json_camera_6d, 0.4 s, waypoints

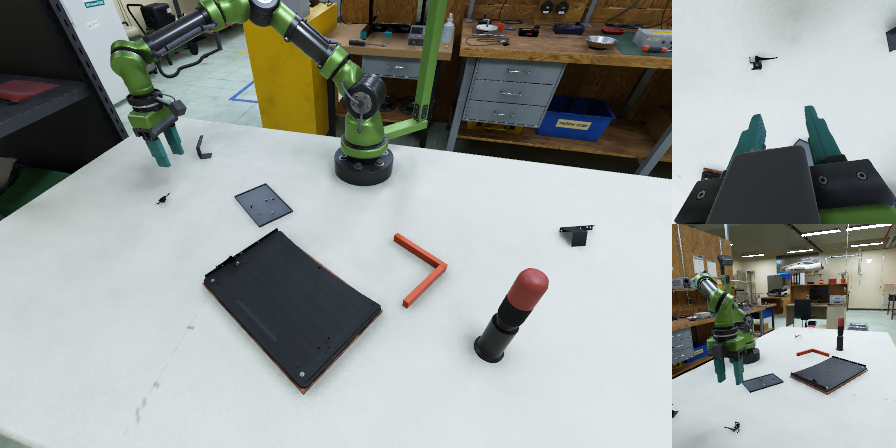R -410 -170 800, 3 73 68, 21 -67 71, 49. Camera 542, -2 -73 -69
{"arm": {"position": [-0.410, -0.170, 0.800], "rotation": [-0.978, -0.115, 0.175, 0.207, -0.669, 0.714], "gripper": 0.049}}

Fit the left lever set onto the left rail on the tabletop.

{"arm": {"position": [-0.460, -0.093, 0.832], "rotation": [-0.933, -0.229, 0.277, 0.359, -0.649, 0.671], "gripper": 0.049}}
